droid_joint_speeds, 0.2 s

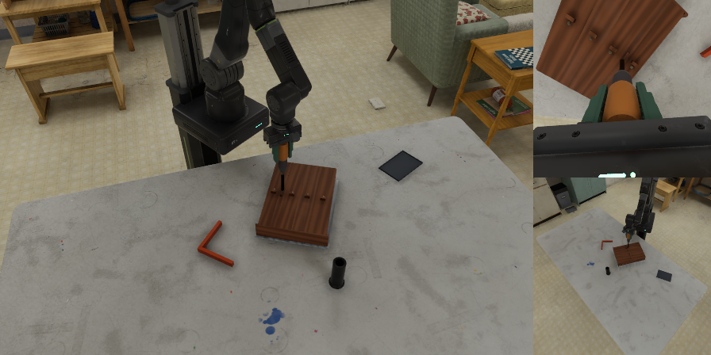R joints 3 30 109 0 41 16, 427 -86 232, 0 0 -100, -32 -95 0, 37. Torso joints 543. Base. Camera 1118 -838 1172, -50 49 -71, 72 69 -3

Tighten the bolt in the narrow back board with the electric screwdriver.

[0.01, 0.04, 0.01, 0.00, -0.05, -0.01, 1.00, 0.000, 0.000, 0.000, 0.00]
